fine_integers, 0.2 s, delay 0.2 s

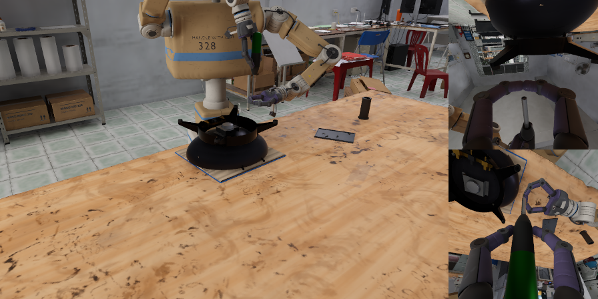R 367 47 294, 25 21 -95, -64 77 0, 26, tips 0 -22 146, 0 21 146. L 366 42 143, 42 -91 -1, 91 42 0, 0, tips 0 6 129, 0 -6 130. Base. Camera 1518 -424 542, -86 26 -43, 30 96 0
36672,4684,29389,-9663,26583,1577,2629,0,-2181,14566,0,2109,14588,36605,4165,14320,8851,13898,-8804,0,0,617,12929,0,-618,12989,0,0,0

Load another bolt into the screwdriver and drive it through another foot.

36691,4753,27781,-9659,26565,1581,1163,0,446,13449,0,-1848,12390,36595,4156,14327,8846,13893,-8807,14,0,143,12558,0,292,12370,2,-19,-1
